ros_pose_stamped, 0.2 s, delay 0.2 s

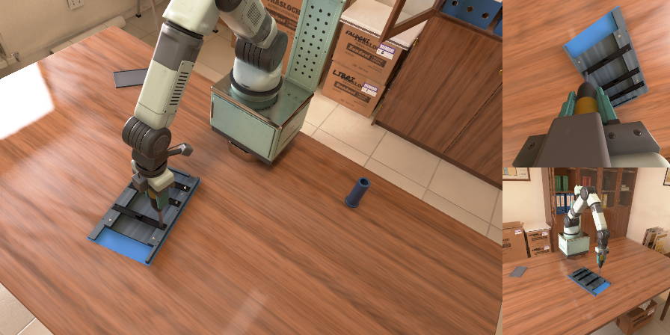R 459 -3 936, 0 0 -100, -13 -99 0, 37. Camera 781 397 1703, -56 -28 -78, -57 81 12
pose: {position: {x: 0.4593, y: -0.0027, z: 0.9361}, orientation: {x: 0.998, y: -0.064, z: -0.002, w: 0.000}}
gripper: {position: 0.0367}

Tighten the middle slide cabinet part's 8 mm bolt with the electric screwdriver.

pose: {position: {x: 0.4489, y: -0.0062, z: 0.9563}, orientation: {x: 0.998, y: -0.064, z: 0.000, w: 0.000}}
gripper: {position: 0.0000}
